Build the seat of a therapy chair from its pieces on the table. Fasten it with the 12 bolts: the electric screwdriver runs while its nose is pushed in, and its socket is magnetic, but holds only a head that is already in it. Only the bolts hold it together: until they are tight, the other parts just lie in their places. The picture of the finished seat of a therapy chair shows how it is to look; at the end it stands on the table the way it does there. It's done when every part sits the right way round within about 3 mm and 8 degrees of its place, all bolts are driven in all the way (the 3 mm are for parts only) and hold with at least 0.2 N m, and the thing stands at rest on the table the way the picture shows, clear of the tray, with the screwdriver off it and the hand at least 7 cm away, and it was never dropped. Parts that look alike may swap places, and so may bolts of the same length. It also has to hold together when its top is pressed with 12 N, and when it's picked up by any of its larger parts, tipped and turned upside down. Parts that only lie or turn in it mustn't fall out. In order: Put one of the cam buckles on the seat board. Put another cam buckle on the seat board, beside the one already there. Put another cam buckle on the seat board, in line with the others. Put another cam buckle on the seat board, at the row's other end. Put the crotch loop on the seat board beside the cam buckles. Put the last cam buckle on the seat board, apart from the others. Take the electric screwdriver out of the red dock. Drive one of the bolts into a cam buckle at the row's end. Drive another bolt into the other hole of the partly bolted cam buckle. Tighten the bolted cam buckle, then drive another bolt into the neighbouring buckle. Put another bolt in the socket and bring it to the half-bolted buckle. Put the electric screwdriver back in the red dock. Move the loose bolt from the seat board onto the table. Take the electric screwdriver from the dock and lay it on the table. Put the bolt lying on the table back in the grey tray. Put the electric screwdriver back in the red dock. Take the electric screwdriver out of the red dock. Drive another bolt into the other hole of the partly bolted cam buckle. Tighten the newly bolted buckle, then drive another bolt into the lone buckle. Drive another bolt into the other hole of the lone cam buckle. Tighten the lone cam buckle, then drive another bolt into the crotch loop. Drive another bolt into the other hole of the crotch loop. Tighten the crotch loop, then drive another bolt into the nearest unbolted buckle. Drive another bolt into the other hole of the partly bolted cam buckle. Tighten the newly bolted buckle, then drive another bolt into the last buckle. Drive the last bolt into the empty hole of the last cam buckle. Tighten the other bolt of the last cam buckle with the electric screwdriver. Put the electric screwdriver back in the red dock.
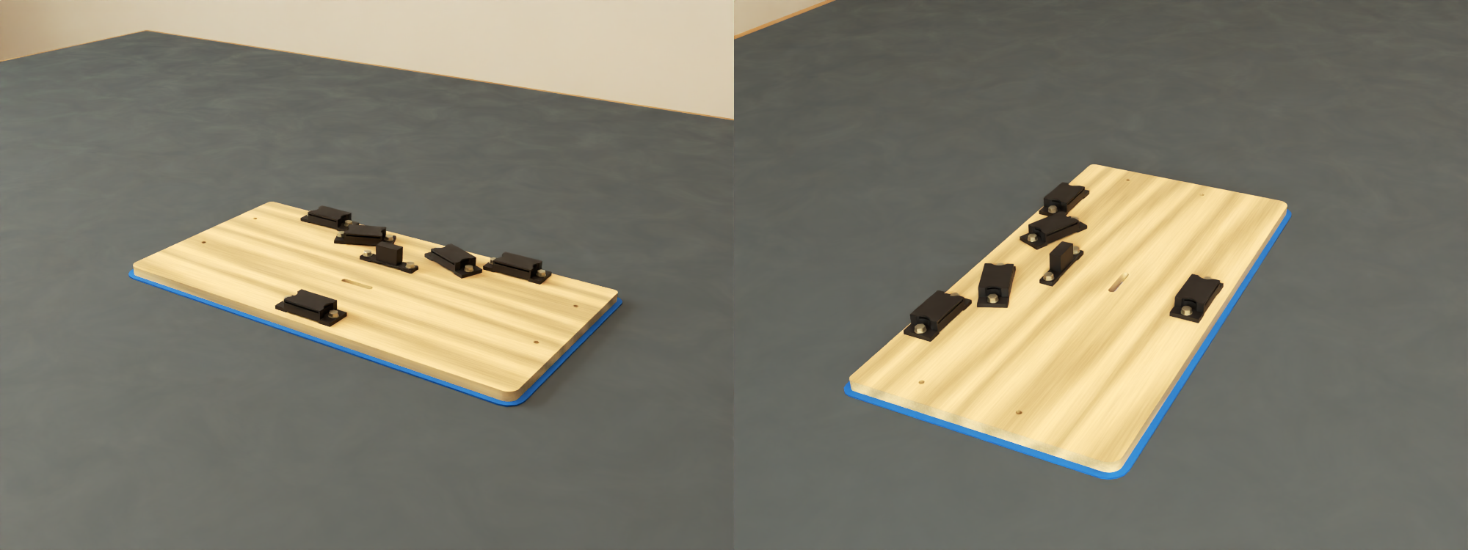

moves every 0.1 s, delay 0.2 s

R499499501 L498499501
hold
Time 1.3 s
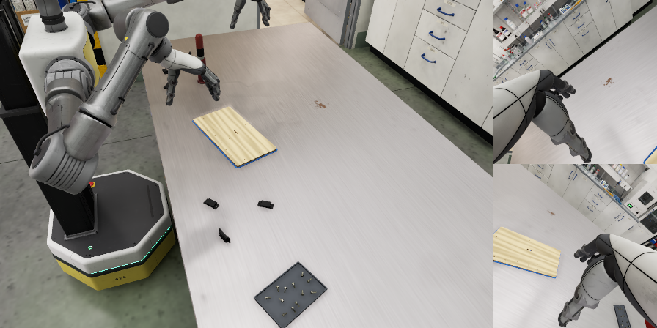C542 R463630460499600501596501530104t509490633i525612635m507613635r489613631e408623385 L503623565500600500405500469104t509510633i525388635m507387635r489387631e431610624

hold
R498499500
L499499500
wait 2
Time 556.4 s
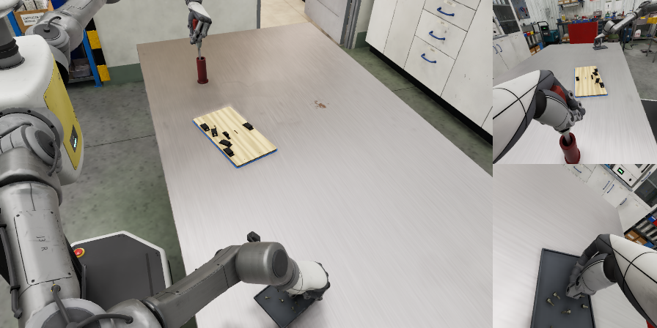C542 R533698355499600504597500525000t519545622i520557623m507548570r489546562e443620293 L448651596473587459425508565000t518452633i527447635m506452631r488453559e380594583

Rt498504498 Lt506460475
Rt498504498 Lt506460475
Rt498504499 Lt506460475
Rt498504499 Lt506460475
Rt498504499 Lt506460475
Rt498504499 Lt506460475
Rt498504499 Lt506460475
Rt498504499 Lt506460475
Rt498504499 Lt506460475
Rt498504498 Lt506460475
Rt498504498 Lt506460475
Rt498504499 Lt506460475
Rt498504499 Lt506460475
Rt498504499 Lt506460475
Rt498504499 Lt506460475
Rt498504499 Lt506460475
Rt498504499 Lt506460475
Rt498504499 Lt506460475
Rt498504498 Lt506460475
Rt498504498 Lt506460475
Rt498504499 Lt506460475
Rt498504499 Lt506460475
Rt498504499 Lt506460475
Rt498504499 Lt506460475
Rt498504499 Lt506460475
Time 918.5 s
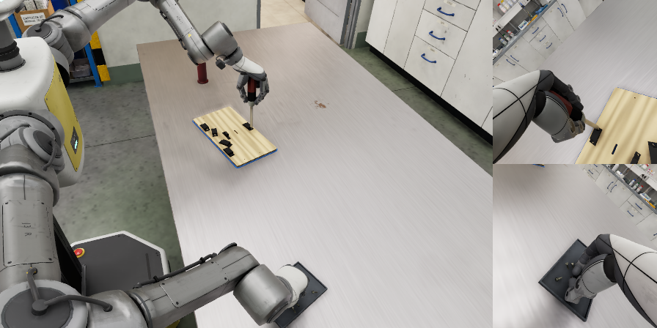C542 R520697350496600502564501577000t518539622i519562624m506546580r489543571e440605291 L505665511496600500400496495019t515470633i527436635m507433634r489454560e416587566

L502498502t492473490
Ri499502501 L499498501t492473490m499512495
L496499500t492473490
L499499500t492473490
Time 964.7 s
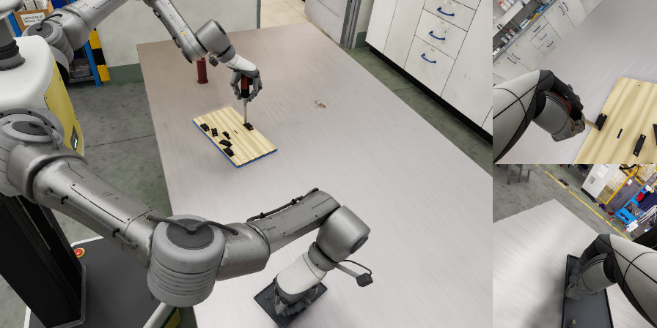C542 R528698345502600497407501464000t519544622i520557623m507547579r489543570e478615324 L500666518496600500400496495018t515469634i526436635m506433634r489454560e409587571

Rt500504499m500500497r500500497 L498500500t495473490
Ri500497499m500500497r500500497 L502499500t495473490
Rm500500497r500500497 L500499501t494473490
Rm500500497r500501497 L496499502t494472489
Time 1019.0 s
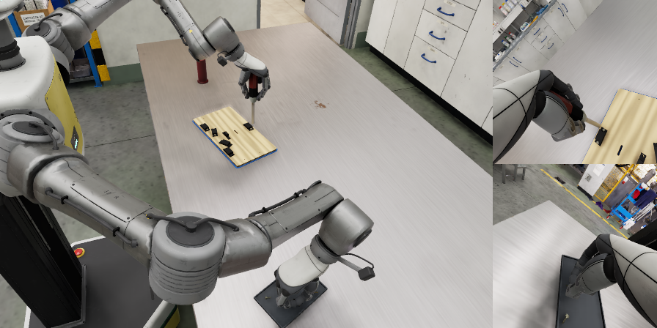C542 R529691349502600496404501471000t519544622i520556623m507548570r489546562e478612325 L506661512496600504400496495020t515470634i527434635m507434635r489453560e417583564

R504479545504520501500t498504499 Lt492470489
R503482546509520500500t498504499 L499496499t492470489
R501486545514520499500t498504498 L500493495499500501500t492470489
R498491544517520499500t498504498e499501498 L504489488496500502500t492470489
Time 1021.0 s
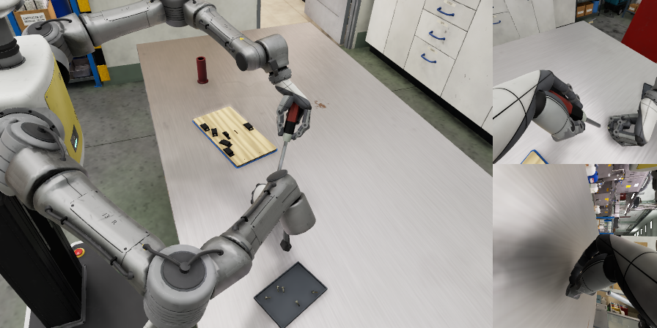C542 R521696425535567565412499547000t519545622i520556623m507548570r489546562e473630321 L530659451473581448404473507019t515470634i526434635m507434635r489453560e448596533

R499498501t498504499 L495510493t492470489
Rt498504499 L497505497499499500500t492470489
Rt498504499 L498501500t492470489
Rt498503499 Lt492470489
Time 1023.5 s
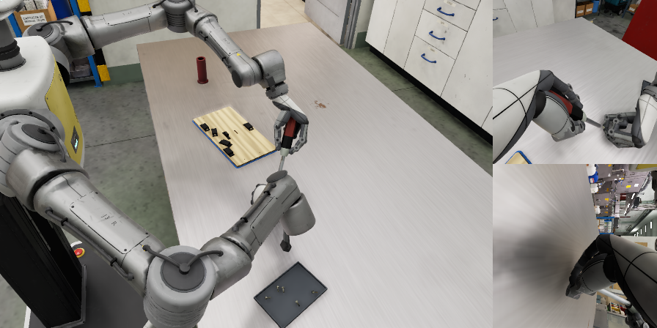C542 R521696425535567565412499547000t519545622i520556623m507548570r489546562e473630321 L528665447474580447404473506019t515470634i526434635m507434635r489453560e449598532

Rt498503498 Lt493470489
Rt498503499 L498500499t493470489
Rt498504499 L497506495t493470489
Rt498504499 L496510493t492470489
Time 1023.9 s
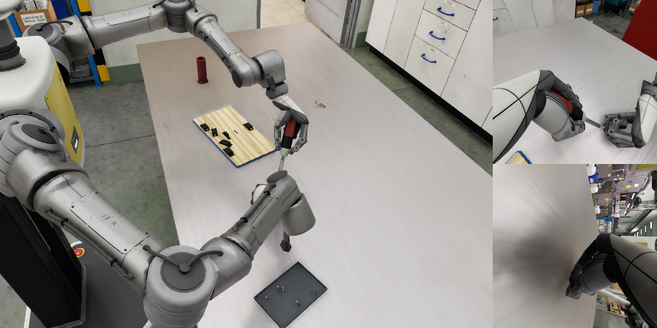C542 R521696425535567565412499547000t519544622i520556623m507548570r489546562e473630321 L528665447474580447404473506020t515470634i525434635m507434635r489453560e449599531

Rt498503499 L497511493t492470489
Rt498503498 L497509494t492470489
Rt498503498 L496506496t492470489
Rt498503498 L496503497t492470489
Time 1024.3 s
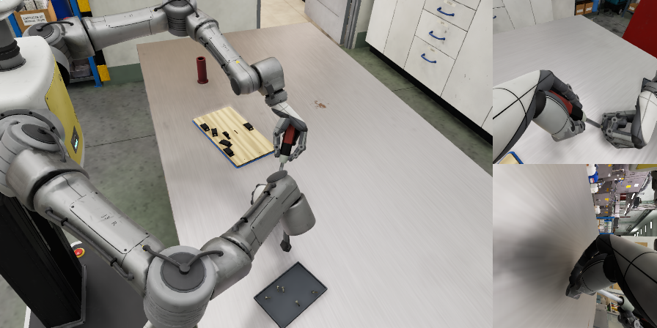C542 R521696425535567565412499547000t519545622i520556623m507548570r489546562e473630321 L527670444474580447404473506020t515470634i525434635m507434635r489453560e450601530

Rt498504499 L497502498t492470489
Rt498504499 L498502498t492470489
Rt498504499 L498503497t492470489
Rt498503499 L498503497t492470489e503502494
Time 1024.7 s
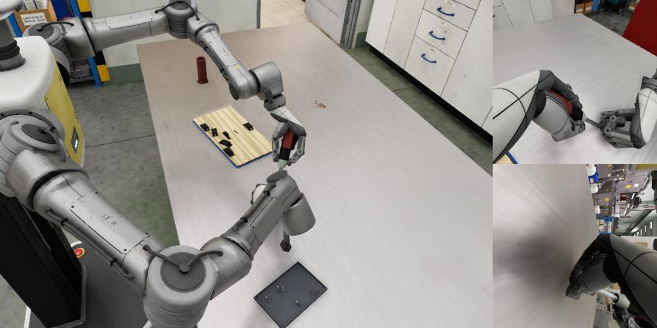C542 R521696425535567565412499547000t519545622i520556623m507548570r489546562e473630321 L527672442474580447404473506020t515470634i525434635m507434635r489453560e450602529

Rt498503498i501496498 L498503497t492470489
R499497501t498503498 L497502497t492470489
Rt498503498e503498504 L497503497t492470489
Rt498504499 L497503497t492470489
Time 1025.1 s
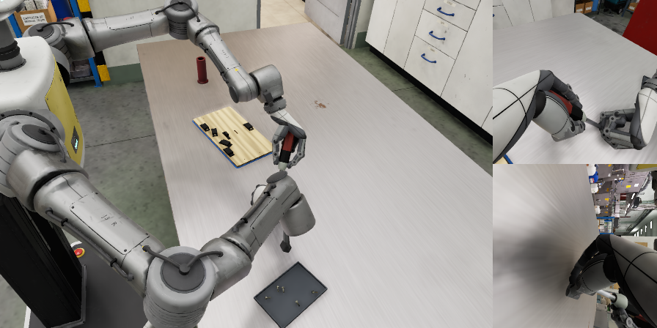C542 R521697424535567565412499547000t519544622i520556623m507548570r489546562e473630321 L527673441474580447404473506019t515470634i525434634m507434635r489453560e451602528

Rt498504499 L496503498t492470489
Rt498504499 L496504498t492470489
Rt500504499 Lt492470489
Ri500496498 Lt492470489
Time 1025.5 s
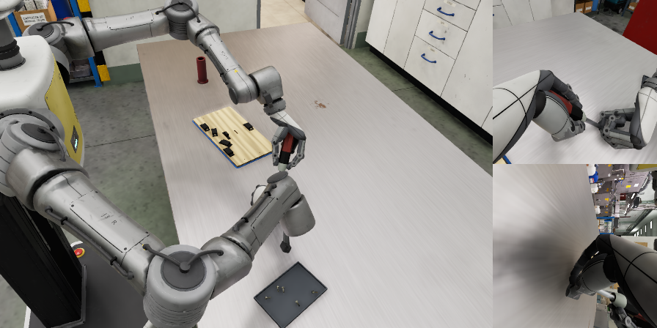C542 R521697424534568565412499547000t519544622i520557623m507548570r489546562e473629321 L527674441474580447404473506019t515470634i525434634m507434634r489453560e451603528

L497499499t492470489
Rt500503499 L498497500t491470489
Rt500503499 L498497501t491470489
R499499502t500503499 L498496501t491470489
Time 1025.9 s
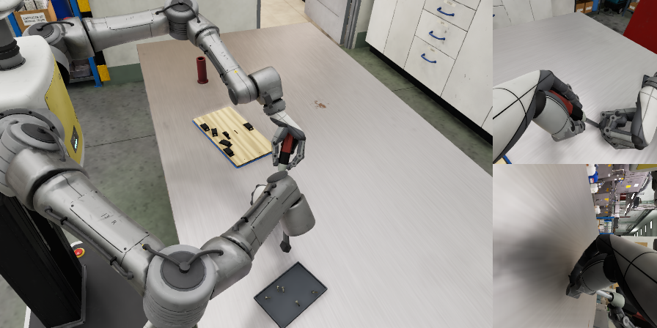C542 R521696424535567565412499547000t519546621i520556623m507548570r489546562e473629321 L527674441474581447404473506020t515470634i525434634m507434634r489453560e451603528

Rt500503499 L499495502t491470489
Rt500503499 L499493503t491470489
R499499500t500503499 L500492504t491470489
Rt500503499 L501489506t491470489
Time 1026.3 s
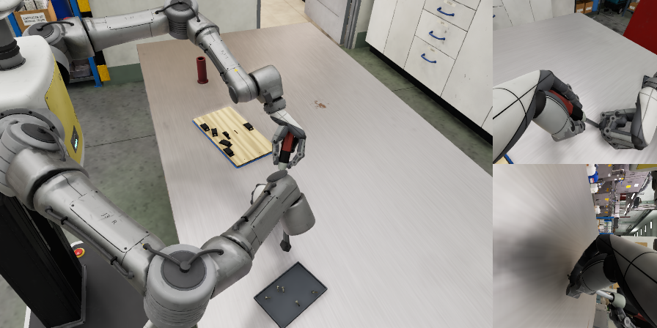C542 R521696425535567565412499547000t519546621i520556623m507548570r489546562e474629321 L527672442474581447404473506020t515470634i525434634m507434634r489453560e451602528

Rt500503499 L502484511t491470489
Rt500503499 L503479515t491470489m500512495
Rt500503499 L505475518t491470489
Rt500503499 L505475517t491470489
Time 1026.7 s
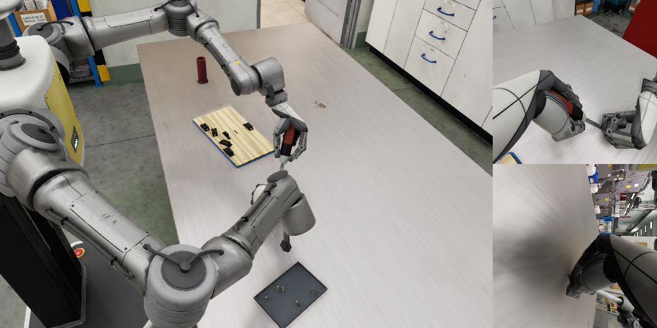C542 R521696425535567565412499547000t519546621i520556623m507548570r489546562e474629321 L528667446474580447404473506020t515470634i525434634m507434634r489453560e449600531

Rt500503499 L504478515t491470489
Rt500503499 L502485510t491470489i498515495
Rt500503499 L500492505t491470489
Rt500503499 Lt491470489
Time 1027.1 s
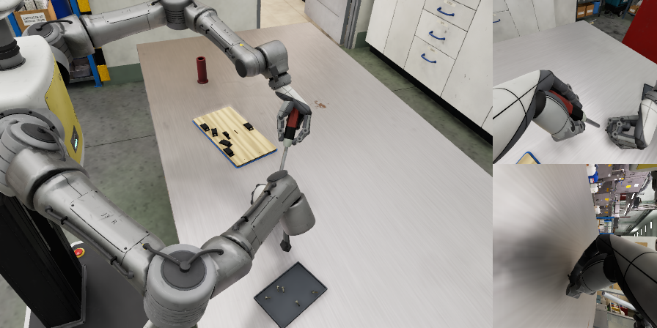C542 R521696425535567565412499547000t519546621i520556623m507548570r489546562e473629321 L531658452474580447404473506020t515470634i526434635m507434635r489453560e448597533

Rt500503499 Lt491470488
Rt500503499 Lt491470488
Rt500503499 Lt491470488
Rt500503499 Lt491470488
Rt500503499 Lt491470489
Rt500503499 Lt491470489m499511495
Rt500503499 Lt491470489
Rt500503499 Lt491470489
Rt500503499 Lt491470489m500512495
Rt500503499 Lt491470489
Rt500503499 Lt491470489
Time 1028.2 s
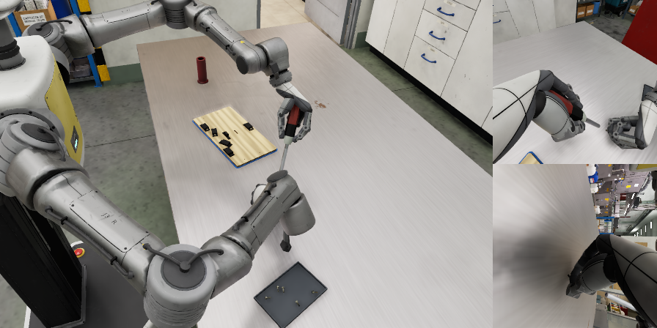C542 R521696425535567565412499547000t519546622i520556623m507548570r489546562e473629321 L531658452474580447404473506020t515470634i526434635m507434635r489453560e448596533

Rt500503499 Lt491469489m499511495
Rt500503499 Lt491469489
Rt500503499 Lt491469489
Rt500503499 Lt492470489
Rt500503499 Lt492470489
Rt500503499 Lt492470489
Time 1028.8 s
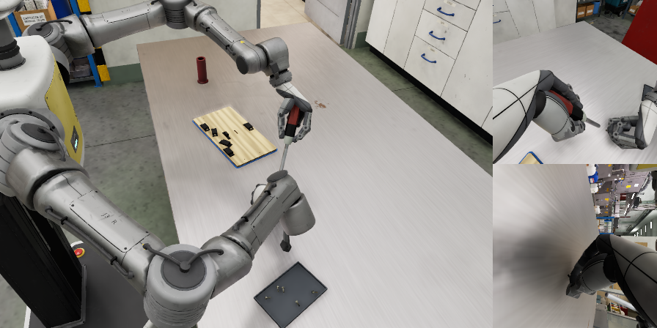C542 R521696425535567565412499547000t519546622i520556623m507548570r489546562e473629321 L531658452474580447404473506020t515470634i527434635m507434635r489453560e448596533

Rt500503499 Lt492470489
Rt500503499 Lt492470489i496515494
Rt500503499 Lt492470489
Rt500503499 Lt492470489
Rt500503499 Lt492469488
Rt500503499 Lt492469488
Rt500503499 Lt492469489
Rt500503499 Lt492470489
Rt500503499 Lt492470488
Rt500503499 Lt492469488
Rt500503499 Lt492469488
Rt500503499 Lt491470489
Rt500503499 Lt491470489
Rt500503499 Lt491470488i498515494
Rt500503499 Lt491469488
Rt500503499 L498499500t491469488
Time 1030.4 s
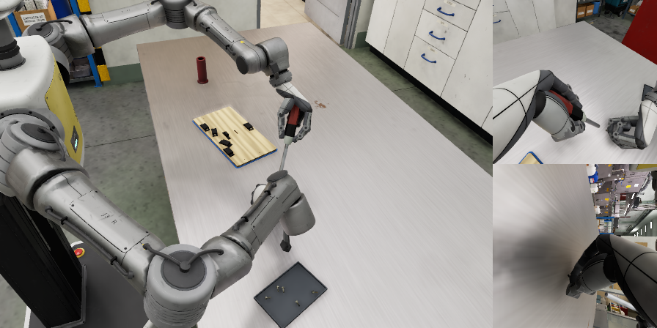C542 R521696425535567565412499547000t519546622i520556623m507548570r489546562e473629321 L531658452474580447404473506020t515470634i525434635m507434635r489453560e448596533

Rt500503499 L498502498t491470488e502501495
Rt500503499 L497506495t491470488
Rt500503499 L495512491t491470488
Rt500503499 L494515490t492470489
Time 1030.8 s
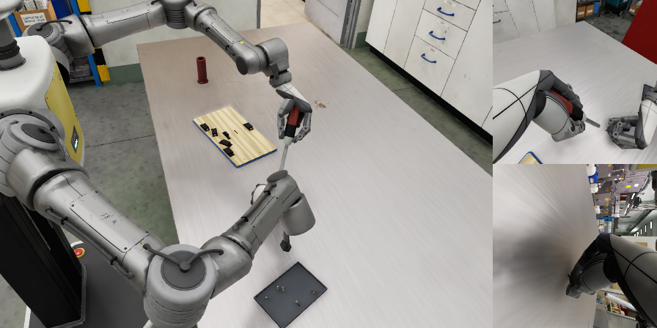C542 R521696425535567565412499547000t519546622i520556623m507548570r489546562e473629321 L530659452474581447404473506020t515470634i526434635m507434635r489453560e448596532

Rt500503499 L494513492t492470489
Rt500503499 L496507495t492470489
Rt500503499 L497502498t492470489
Rt500503499 Lt492470489
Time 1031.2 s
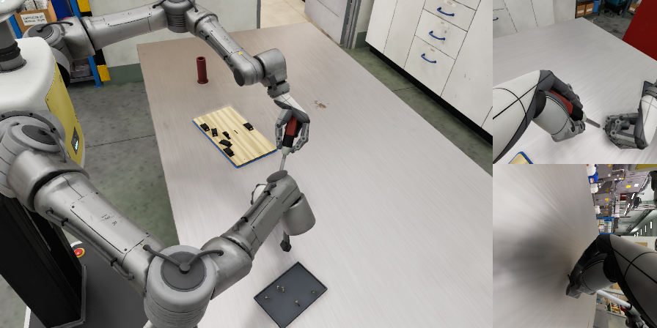C542 R521696425535567565412499547000t519546622i520556623m507548570r489546562e473629321 L529665447474580447404473506020t515470634i526434635m507434635r489453560e449599531

Rt500503499 Lt492470489
Rt500503499 Lt492470489
Rt500503499 Lt492470489
Rt500503499 Lt492470489
Rt500503499 Lt492470489
Rt500503499 Lt492470489
Rt500503499 Lt492470489
Rt500503499 Lt492470489
Rt500503499 Lt492470489
Rt500503499 Lt492470489
Rt500503499 Lt492470489
Rt500503499 Lt492470489
Rt500503499 Lt492470489
Rt500503499 Lt492470489
Rt500503499 Lt492470489
Rt500503499 Lt492470489
Rt500503499 Lt492470489
Rt500503499 Lt492470489
Rt500503499 Lt492470489
Rt500503499 Lt492470489
Rt500503499 Lt492470489
Rt500503499 L498501499t492470489
Rt500503499 L497506496t492470489
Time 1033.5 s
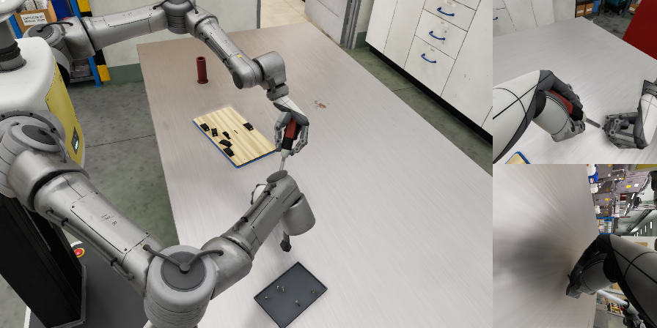C542 R521696425535567565412499547000t519546622i520556623m507548570r489546562e473629321 L529666447474580447404473506020t515470634i526434635m507434635r489453560e449599531

Rt500503499 L495509494t492470489
Rt500503499 L495509494t492470489
Rt500503499 L496507494t492470489
Rt500503499 L496505495t492470489
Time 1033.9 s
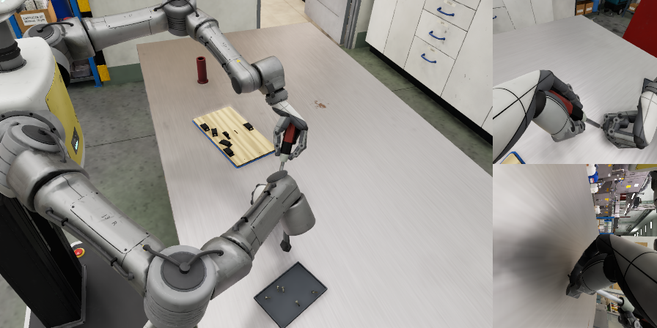C542 R521696425535567565412499547000t519546622i520556623m507548570r489546562e473629321 L528670445474581447404473506020t515470634i526434635m507434635r489453560e450601530

Rt500503499 L497503497t492470489
Rt500503499 L497503498t492470489e502501496
Rt500503499 L497503498t492470489
Rt500503499 L497502498t492470489
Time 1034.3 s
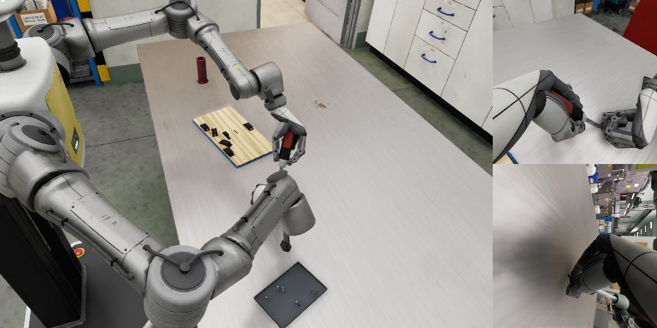C542 R521696425535567565412499547000t519546622i520556623m507548570r489546562e474629321 L527672443474580447404473506020t515470634i526434635m507434635r489453560e450602529

Rt500503499 L497502498t492470489
Rt500503499 L498501498t492470489
Rt500503499 L498501498t492470489
Rt500503499 L497501498t492470489
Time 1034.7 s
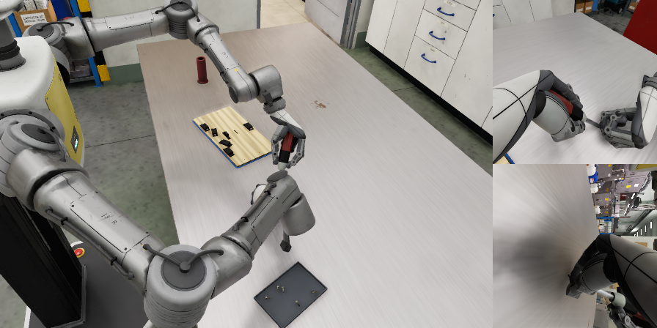C542 R521696424535567565412499547000t519546622i520556623m507548570r489546562e473629321 L527674442474580447404473506020t515470634i526435635m507434635r489453560e451602528

Rt500503499 L497502498t492470489
R499498502t500503499 L497503498t492470489
Rt500503499 Lt492470489
Rt500503499 L497502498t492470489
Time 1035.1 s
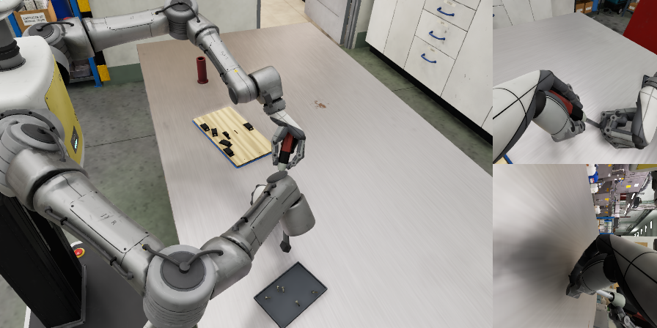C542 R521696424535568565412499547000t519546621i520556623m507548570r489546562e473629321 L527674441474580447404473506020t515470634i526435634m507434634r489453560e451603528

Rt500503499 L497501499t492470489
Rt500503499 L498500500t492469489
Rt500503499 L498498500t492470489
L498497501t492470489
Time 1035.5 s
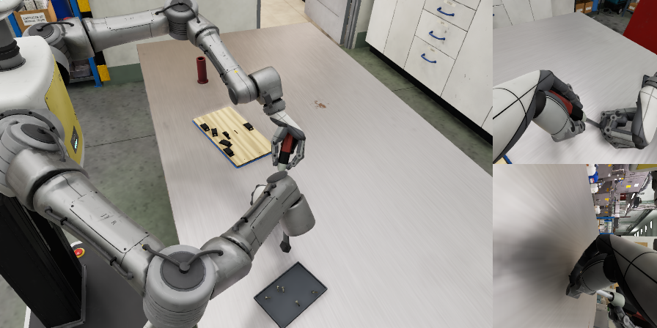C542 R521696424535568565412499547000t519546622i520556623m507548570r489546562e473629321 L527674442474580446404473506019t515470634i526435634m507434634r489453560e451603528

L498497501t492470489
Rt500503499 L499496502t492470489
Rt500503499 L500494503t492470489
Rt500503499 L500493504t492469489
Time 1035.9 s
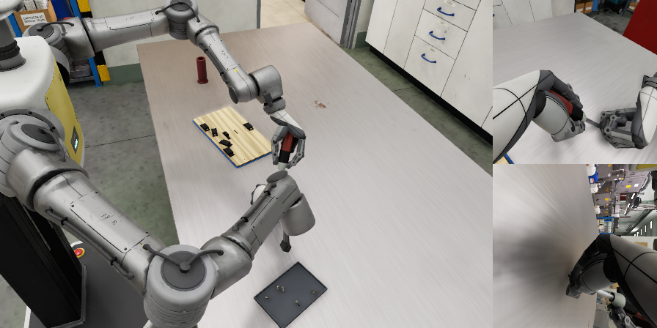C542 R521696425535567565412499547000t519546622i520556623m507548570r489546562e473629321 L527673442474580447404473506020t515470634i526435634m507434634r489453560e451602529

Rt500503499 L501490506t492469489
Rt500503499 L502485510t492470489
Rt500503499 L504479514t492469489
Rt500503499 L505475518t492469489
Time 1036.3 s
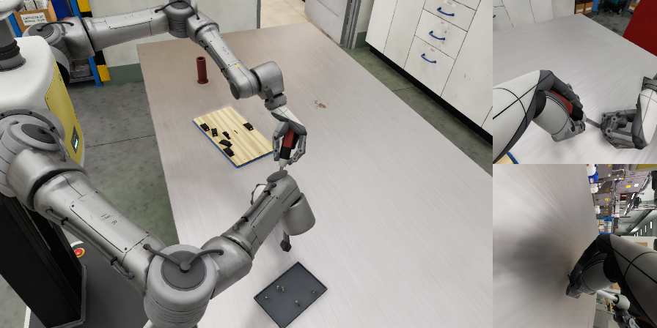C542 R521696425535567565412499547000t519546622i520556623m507548570r489546562e474629321 L528669444474580447404473506020t515470634i526435634m507434634r489453560e450601530

Rt500503499 L504474518t492469489
Rt500503499 L503478515t492469489e498492503
Rt500503499 L502485510t492469489
Rt500503499 L501492505t492469489
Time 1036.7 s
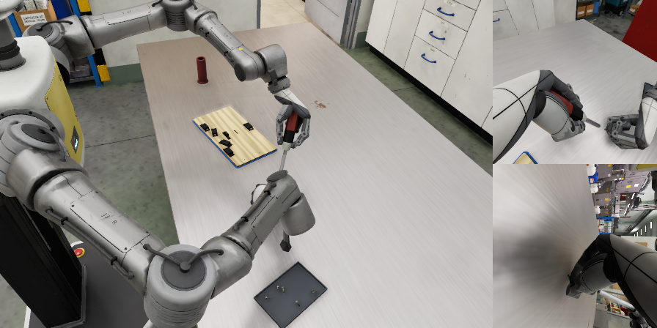C542 R521696425535567565412499547000t519546622i520556623m507548570r489546562e474629321 L530660452474580447404473506020t515470634i526435634m507434634r489453560e448597533

Rt500503499 Lt492469489
Rt500503499 Lt492469489
Rt500503499 Lt492469489
Rt500503499 Lt492469489
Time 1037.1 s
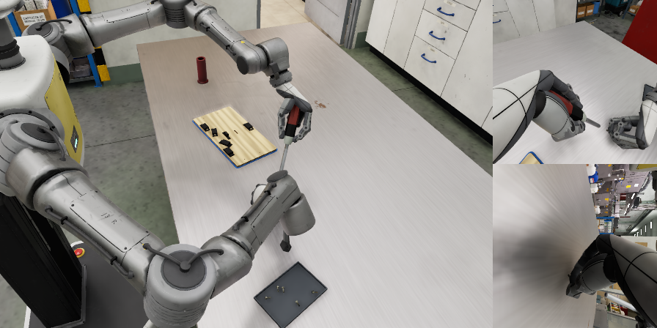C542 R521696425535567565412499547000t519546622i520556623m507548570r489546562e474629321 L531658453474580447404473506020t515470634i526434635m507434635r489453560e448596533

Rt500503499 Lt492469489
Rt500503499 Lt492469489
Rt500503499 Lt492469489
Rt500503499 Lt492469489
Rt500503499 Lt492469489
Rt500503499 Lt492469489
Rt500503499 Lt492469489
Rt500503499 Lt492469489
Rt500503499 Lt492469489
Rt500503499 Lt492469489
Rt500503499 Lt492469489
Rt500503499 Lt492469489m499511496
Rt500503499 Lt493469489
Rt500503499 Lt493470488
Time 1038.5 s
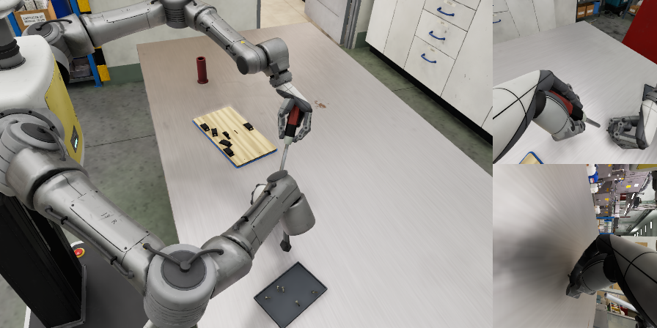C542 R521696425535567565412499547000t519546622i520556623m507548570r489546562e474629321 L531658453474580447404473506020t515470634i526434635m507434635r489453560e448596533

Rt500503499 Lt492470488
Rt500503499 Lt492470489
Rt500503499 Lt492470489
Rt500503499 Lt492470489m500511495
Rt500503499 Lt492470489
Rt500503499 Lt492470489
Rt500503499 Lt492470489
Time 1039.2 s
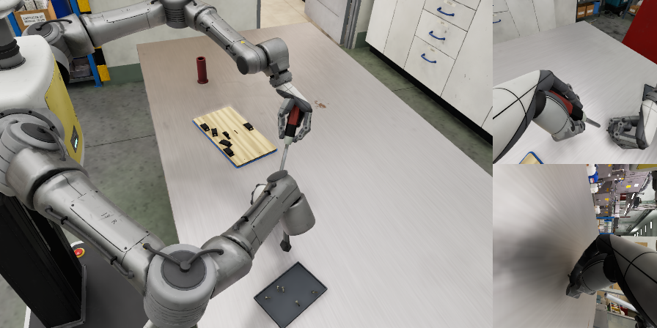C542 R521696425535567565412499547000t519546622i520556623m507548570r489546562e474629321 L531658453474580447404473506020t515470634i526434635m507434635r489453560e448596533

Rt500503499 Lt492470488
Rt500503499 Lt493470488
Rt500503499 Lt493470489
Rt500503499 Lt493470489
Rt500503499 Lt493470489
Rt500503499 Lt493470489
Rt500503499 Lt493470489
Rt500503499 L498499500t493470489
Rt500503499 L497502498t493470489
Rt500503499 L496507495t493470489
Rt500503499 L495513491t493470489
Rt500503499 L494515490t493470489
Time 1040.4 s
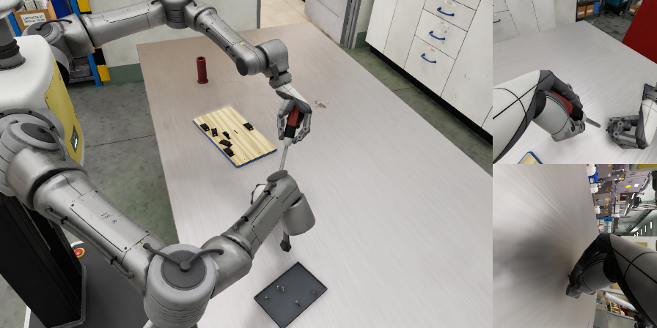C542 R521696425535567565412499547000t519546622i520556623m507548570r489546562e474629321 L530660451474580447404473506020t515470634i526434635m507434635r489453560e448597533

Rt500503499 L494511491t493470489
Rt500503499 L495506494t493470489
Rt500503499 Lt493470489
Rt500503499 L498499500t493470489
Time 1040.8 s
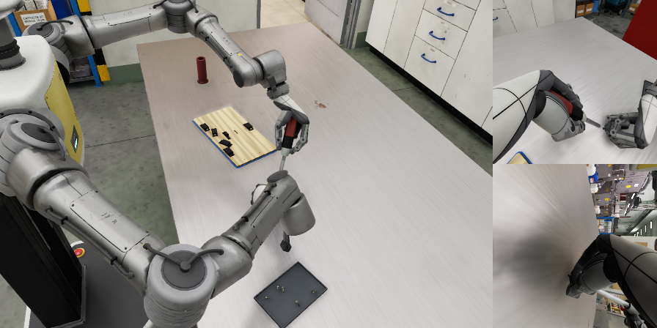C542 R521696425535567565412499547000t519546622i520556623m507548570r489546562e474629321 L529666447474580447404473506020t515470634i526434635m507434635r489453560e449599531

Rt500503499 Lt493470489
Rt500503499 Lt493470489
Rt500503499 Lt493470489
Rt500503499 Lt493470489
Rt500503499 Lt493470489
Rt500503499 Lt493470489
Rt500503499 Lt493470489
Rt500503499 Lt493470489
Rt500503499 Lt493470489
Rt500503499 Lt493470489
Rt500503499 Lt493470489
Rt500503499 Lt493470489
Rt500503499 Lt493470489
Rt500503499 Lt493470489
Rt500503499 Lt493470489
Rt500503499 Lt493470489
Rt500503499 Lt493470489
Rt500503499 Lt493470489
Rt500503499 Lt493470489
Rt500503499 Lt493470489
Rt500503499 Lt493470489
Rt500503499 Lt493470489
Rt500503499 Lt493470489
Rt500503499 Lt493470489
Rt500503499 Lt493470489
Rt500503499 Lt493470489
Rt500503499 Lt493470489
Rt500503499 Lt493470489
Rt500503499 Lt493470489
Rt500503499 Lt493470489
Rt500503499 Lt494470489
Rt500503499 Lt494470489
Rt500503499 Lt494470489
Rt500503499 Lt494470489
Rt500503499 Lt494470489
R499497501t500503499 L497497503501500499500t494470489
R499493501499499501500t500503499 L495493506502500499500t494470489e498493501
R500485504495498502500t500502499r500499500 L490487513504500498500t494470489
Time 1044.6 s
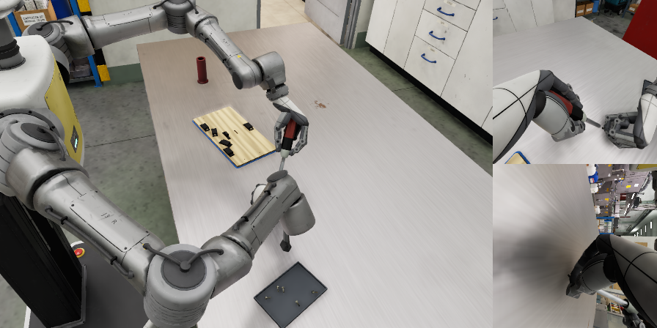C542 R521696425535567565412499547000t519546622i520556623m507548570r489546562e474629321 L528666447474581447404473506020t515470634i526434635m507434635r489453560e449599532

R501476510489496505500t500499500i500501500m500500502r500498503e517479519 L483480524507500497500t494470489
R502470516483494507500t499495501i499505501m500499507r500499506 L477475534509500496500t494470489
R502470520478493509500t499494501i499506501m500499505r500500507 L472475539511500496500t494470489
R503474522475492510500r500499506 L470476540512500496500t494470489
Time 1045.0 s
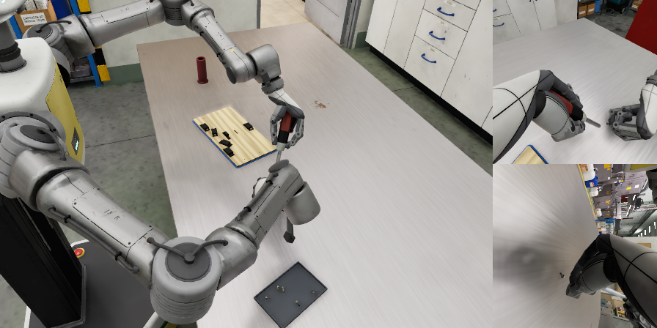C542 R522689427528576559410500543000t519545622i520557623m507548571r489545564e480621328 L524660455477586453403476504020t515470634i526434635m507434635r489453560e443589539

R503479522473492510500m500500502r500499504 L470478541512500496500t494470489e473472524
R503486522473492509500i500501500m500500502 L470482542513500496500t494470489
R502492522474492507500t500499500m500500502 L471486543514501496500t494470489
R501497519478493506500m500500502 L471490543514501496500t494470489
